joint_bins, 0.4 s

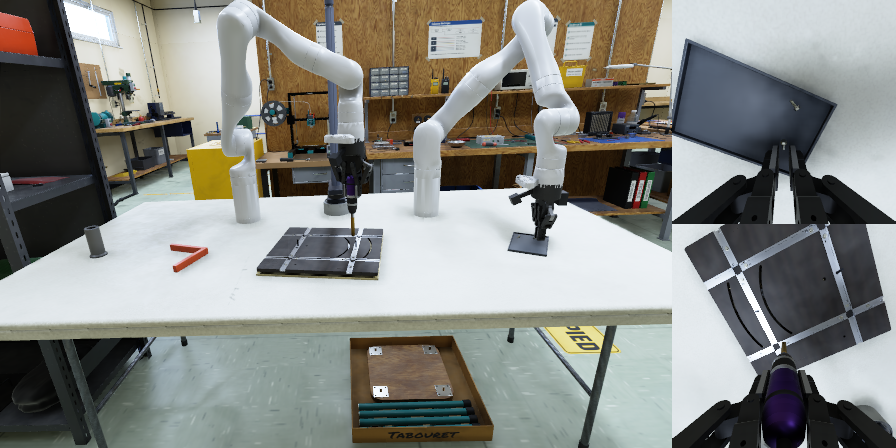R joints 26 39 -51 94 33 64 61, 314 57 168, 0 -1 -100, -55 -84 1, 31. L joints -65 42 -31 116 40 33 102, 346 602 28, 0 0 -100, -99 11 0, 11. Camera 1373 41 430, -94 -3 -33, -2 100 -4

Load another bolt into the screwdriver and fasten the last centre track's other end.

127 128 128 128 128 128 128 63 128 128 128 128 128 128 128 17
